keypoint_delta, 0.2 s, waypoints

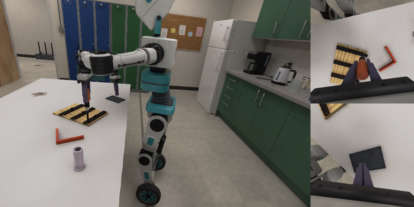R -288 527 1345, 17 97 -18, -59 25 77, 2. L -375 407 903, -1 100 0, 5 0 -100, 35. Base. Camera 578, 4 40 92, 99 -11 0

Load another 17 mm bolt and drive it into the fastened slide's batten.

R478502514541453434541461413 L500506500501499508503500489 B500500500
